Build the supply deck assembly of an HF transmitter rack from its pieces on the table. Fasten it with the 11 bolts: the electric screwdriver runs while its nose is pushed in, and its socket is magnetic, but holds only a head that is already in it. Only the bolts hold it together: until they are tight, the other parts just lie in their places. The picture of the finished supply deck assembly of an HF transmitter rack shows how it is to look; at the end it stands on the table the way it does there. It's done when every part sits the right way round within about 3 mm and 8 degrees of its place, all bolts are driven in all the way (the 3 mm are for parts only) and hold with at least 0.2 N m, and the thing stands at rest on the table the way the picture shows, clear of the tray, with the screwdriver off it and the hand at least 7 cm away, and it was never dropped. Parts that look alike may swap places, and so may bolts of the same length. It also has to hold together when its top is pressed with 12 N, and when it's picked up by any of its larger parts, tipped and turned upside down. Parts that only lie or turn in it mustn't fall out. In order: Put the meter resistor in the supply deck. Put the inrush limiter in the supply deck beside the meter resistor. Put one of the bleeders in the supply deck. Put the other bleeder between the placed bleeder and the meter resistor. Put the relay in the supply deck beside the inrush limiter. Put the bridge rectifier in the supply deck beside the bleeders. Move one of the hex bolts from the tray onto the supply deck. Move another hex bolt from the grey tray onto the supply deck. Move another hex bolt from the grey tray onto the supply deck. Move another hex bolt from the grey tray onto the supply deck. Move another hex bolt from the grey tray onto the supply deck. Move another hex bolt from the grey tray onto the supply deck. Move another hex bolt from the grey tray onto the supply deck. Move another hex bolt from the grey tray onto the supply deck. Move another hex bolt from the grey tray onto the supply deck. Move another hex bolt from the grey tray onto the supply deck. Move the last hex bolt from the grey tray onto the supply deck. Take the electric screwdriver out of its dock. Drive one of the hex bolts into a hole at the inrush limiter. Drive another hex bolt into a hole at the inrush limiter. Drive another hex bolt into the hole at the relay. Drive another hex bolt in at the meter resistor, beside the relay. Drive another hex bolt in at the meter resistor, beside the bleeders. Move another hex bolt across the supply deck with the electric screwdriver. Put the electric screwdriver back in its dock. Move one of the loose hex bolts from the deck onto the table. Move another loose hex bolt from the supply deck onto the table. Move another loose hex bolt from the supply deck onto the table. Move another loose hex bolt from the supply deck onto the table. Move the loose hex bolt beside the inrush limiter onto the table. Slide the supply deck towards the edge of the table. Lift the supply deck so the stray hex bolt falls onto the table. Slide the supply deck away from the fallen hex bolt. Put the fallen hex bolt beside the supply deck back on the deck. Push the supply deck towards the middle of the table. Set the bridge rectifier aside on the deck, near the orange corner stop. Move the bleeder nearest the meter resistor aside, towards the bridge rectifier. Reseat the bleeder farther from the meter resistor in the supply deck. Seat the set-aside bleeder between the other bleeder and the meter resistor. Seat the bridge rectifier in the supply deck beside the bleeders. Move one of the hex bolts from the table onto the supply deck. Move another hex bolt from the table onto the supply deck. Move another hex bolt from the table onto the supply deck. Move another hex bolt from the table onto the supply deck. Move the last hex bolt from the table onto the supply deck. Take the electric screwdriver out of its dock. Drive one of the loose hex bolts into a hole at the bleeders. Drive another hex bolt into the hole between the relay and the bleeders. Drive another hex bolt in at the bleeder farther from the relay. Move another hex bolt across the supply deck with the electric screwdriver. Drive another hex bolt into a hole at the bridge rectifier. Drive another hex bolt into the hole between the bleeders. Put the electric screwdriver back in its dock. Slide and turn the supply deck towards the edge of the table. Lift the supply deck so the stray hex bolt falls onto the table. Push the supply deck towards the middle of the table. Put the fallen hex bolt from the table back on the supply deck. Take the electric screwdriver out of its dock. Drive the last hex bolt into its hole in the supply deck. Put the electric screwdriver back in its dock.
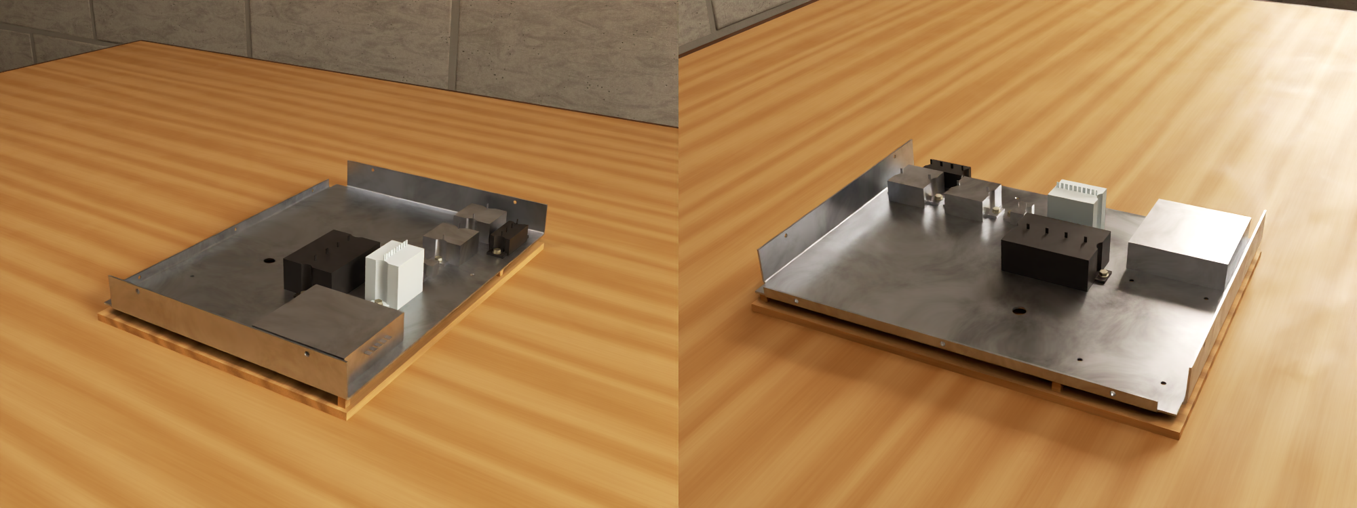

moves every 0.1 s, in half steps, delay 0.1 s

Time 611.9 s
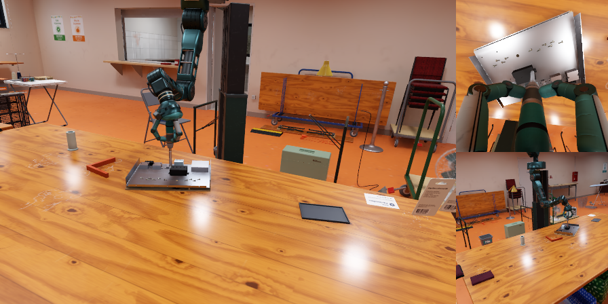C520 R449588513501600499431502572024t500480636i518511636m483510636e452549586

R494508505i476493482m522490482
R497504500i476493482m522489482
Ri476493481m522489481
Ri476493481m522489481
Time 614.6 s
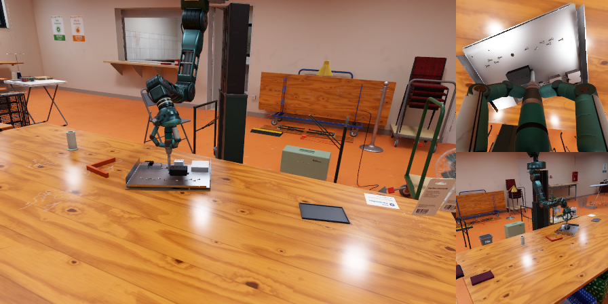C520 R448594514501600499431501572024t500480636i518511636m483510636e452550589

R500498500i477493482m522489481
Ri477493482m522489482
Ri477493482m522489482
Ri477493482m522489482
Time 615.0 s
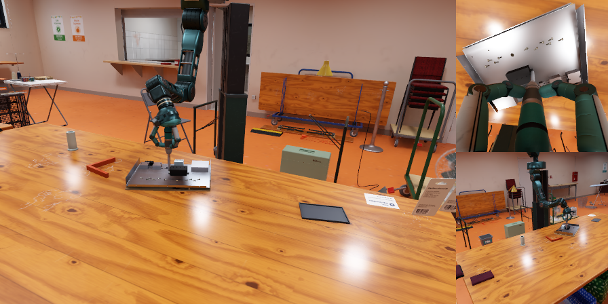C520 R448594514501600499431501572024t500480636i518511636m483510636e452550589

R503498500i477493482m522489481
Ri477493482m522489481
R504498499i477493482m522489482
Ri477493482m522489482
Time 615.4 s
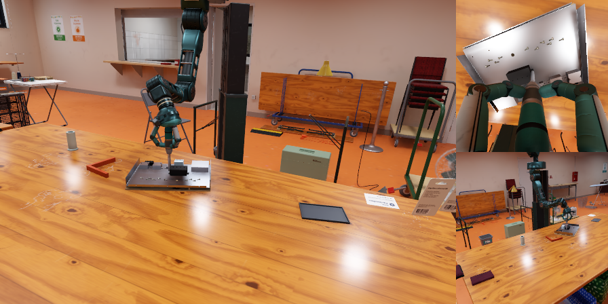C520 R448594514501600500431501572024t500480636i518511636m483510636e452550589

R503498500i477493482m522489481
R503498500i477493482m522489481
Ri477493482m522489481
R503498500i477493482m522489481
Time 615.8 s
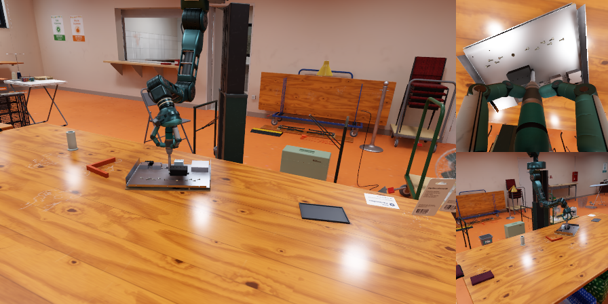C520 R448594514501600500431501572024t500480636i518511636m483510636e452550589

Ri477493482m522489481
R503500500i477493482m522489481
R500500500i477493483m522489482
Ri477493483m522489482
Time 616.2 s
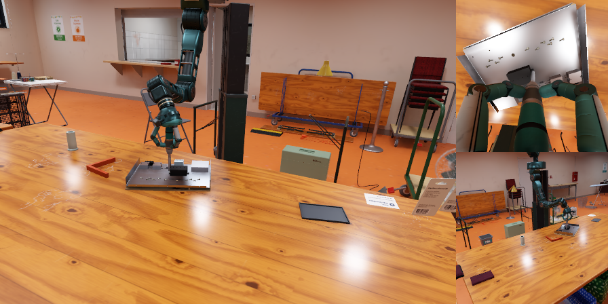C520 R449595514501600500431501572024t500480636i518511636m483510636e452550589

R500500500i477493482m522489481
R500502500i477494482m522489481
Ri477494483m522489482
Ri477494483m522489482
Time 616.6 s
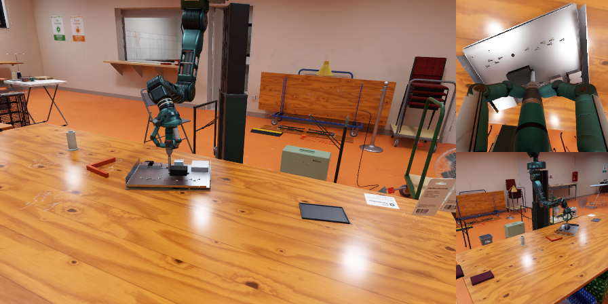C520 R448595513501600500431501572024t500480636i518511636m483510636e452550589

Ri477494483m522489482
Ri477494482m522489481
Ri477494482m522489481
Ri477494483m522489482
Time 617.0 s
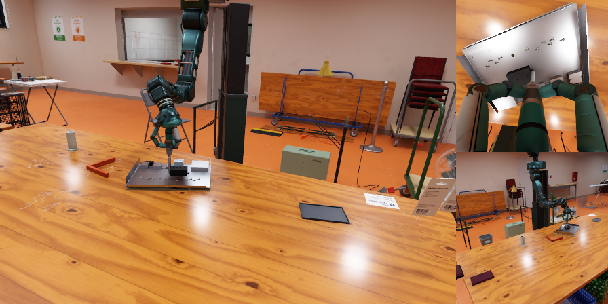C520 R448595513501600500431501572024t500480636i518511636m483510636e452550589

Ri477494483m522489482
Ri477494483m522489482
Ri477494482m522489481
Ri477494482m522489481
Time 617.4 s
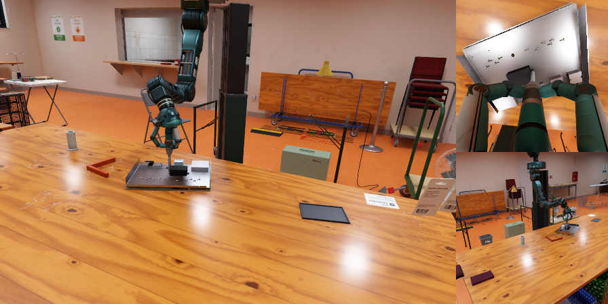C520 R448595513501600500431501572024t500480636i518511636m483510636e452550589

Ri477494483m522489482
Ri477494483m522489482
Ri477494483m522489482
Ri477494483m522489482
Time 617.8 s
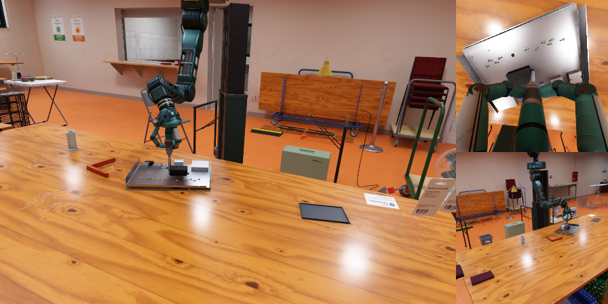C520 R448595513501600500431501572024t500480636i518511636m483510636e452550589

Ri477494483m522489482
Ri477494483m522489482
Ri477494483m522489482
Ri477494483m522489482
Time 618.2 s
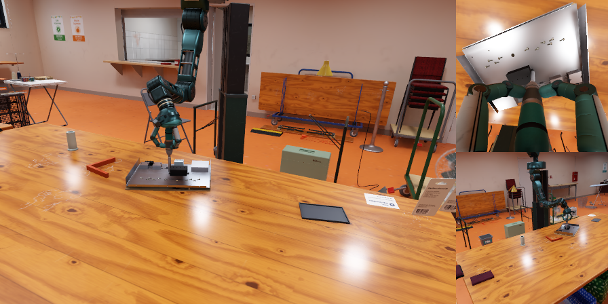C520 R448595513501600500431501572024t500480636i518511636m483510636e452550589

Ri477494483m522489482
Ri477494483m522489482
Ri477494483m522489482
Ri477494483m522489482
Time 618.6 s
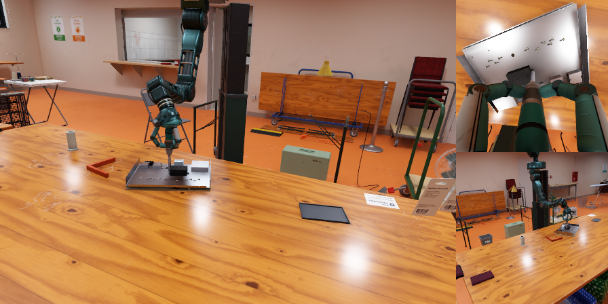C520 R448595513501600500431501572024t500480636i518511636m483510636e452550589

Ri477494483m522489482
Ri477494483m522489482
Ri477494483m522489482
Ri477494483m522489482
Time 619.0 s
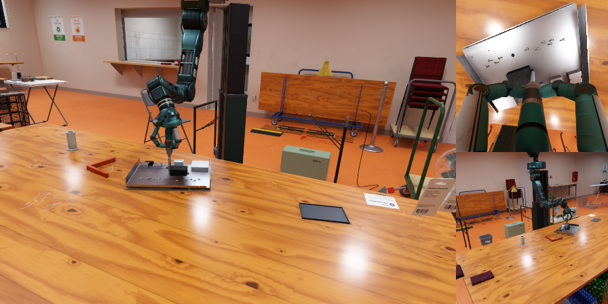C520 R448595513501600500431501572024t500480636i518511636m483510636e452550589

Ri477494483m522489482
Ri477494483m522489482
Ri477494483m522489482
Ri477494483m522489482
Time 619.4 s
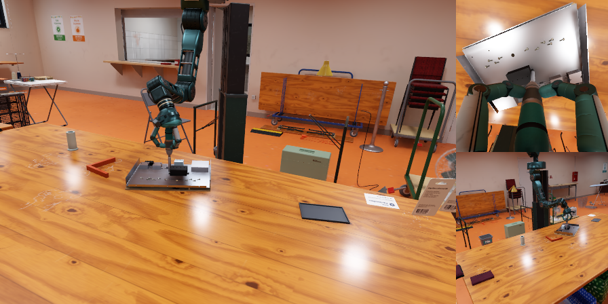C520 R448595513501600500431501572024t500480636i518511636m483510636e452550589

Ri477494483m522489482
Ri477494483m522489482
Ri477494483m522489482
Ri477494483m522489482
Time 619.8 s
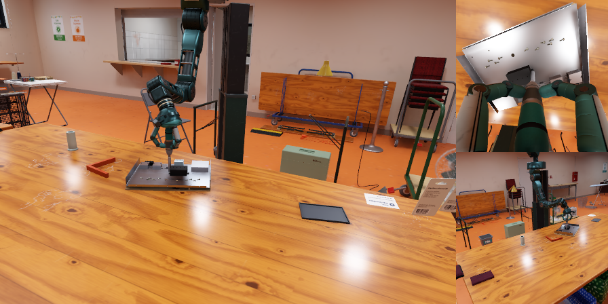C520 R448595513501600500431501572024t500480636i518511636m483510636e452550589

Ri477494483m522489481
R498498501i477494483m522489481
R497498503i477494483m522489482
R494500502i477494483m522489482
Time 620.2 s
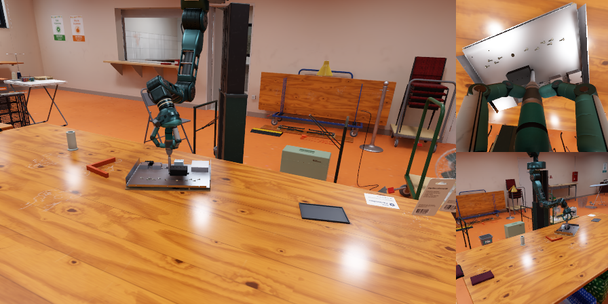C520 R448595514501600500431501572024t500480636i518511636m483510636e452550589

R496502501i477494483m522489481
R500502500i477494483m522489481
R506500498i477494483m522489482
R507500499i477494483m522489482
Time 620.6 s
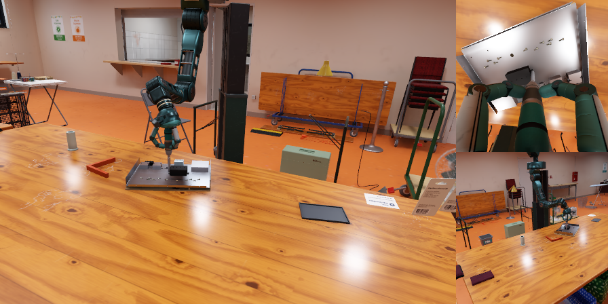C520 R448596514501600499431501572024t500480636i518511636m483510636e452550589

R504500502i477494483m522489481
R501500504t500510493i477494483m522489481
R497500503i477494483m522489481
R497500500i477494483m522489481
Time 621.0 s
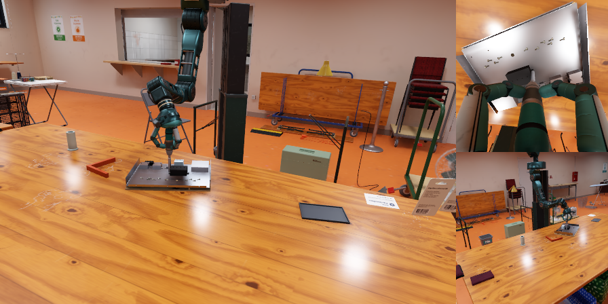C520 R448596514501600499431501572024t500480636i518511636m483510636e452551589

R502500496i477494483m522489481
R503500497i477494483m522489482
R501500502i477494483m522489481
R500500503i477494483m522489482
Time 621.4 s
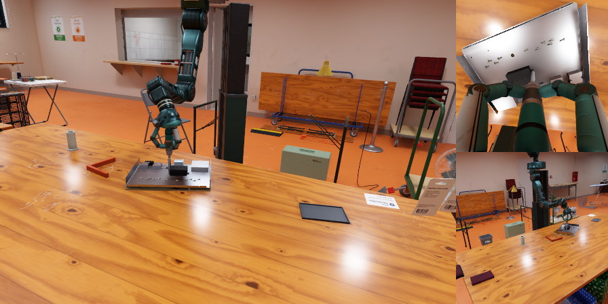C520 R448596514501600500431501572024t500480636i518511636m483510636e452550589

R498502501i477494483m522489481
R499504498i477494483m522489481
R500506500i477494483m522489482
R502506499i477494484m521489483
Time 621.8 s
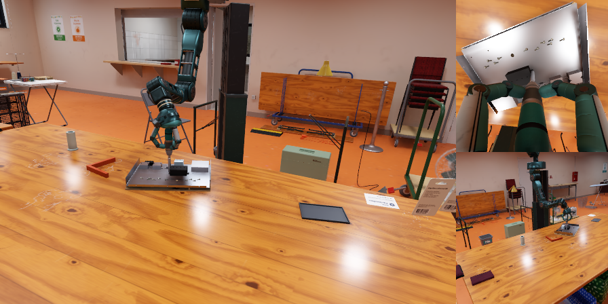C520 R448596514501600499431501572024t500480636i518511636m483510636e452550589

R502508499i477494484m521489483
R502508499i477494483m522489482
R503508500i477494483m522489482
Ri477494484m521489483
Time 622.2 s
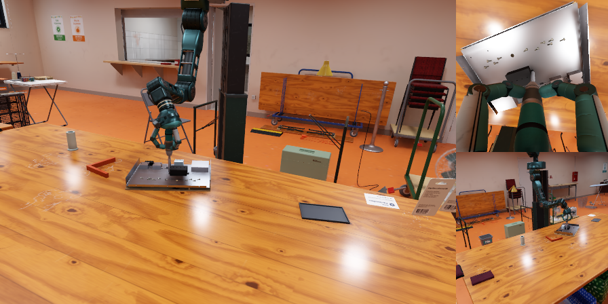C520 R448596513501600500431501572024t500480636i518511636m483510636e452550589

R501506504i477494483m521489483
Ri477494483m521489482
R500508503i477494484m522489482
R498508501i477494484m522489482
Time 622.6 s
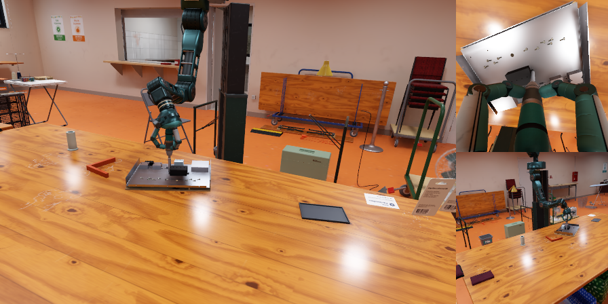C520 R448596514501600499431501572024t500480636i518511636m483510636e452551589

R497508500i477494484m521489483
R499508498i477494484m521489483
R502508496i477494484m521489483
Ri477494484m521489483
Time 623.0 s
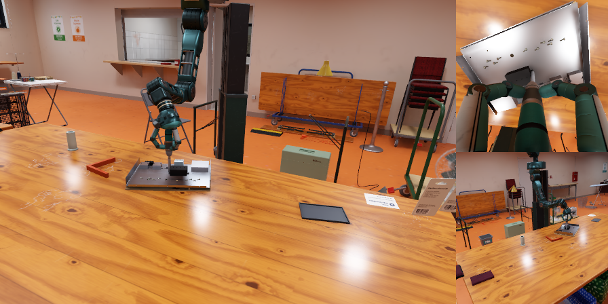C520 R448597514501600499431501572024t500480636i518511636m483510636e452551589

R502508499i477494483m521489483
R501508502i477494483m521489483
Ri477494483m521489483
R501506502i477494484m521489483
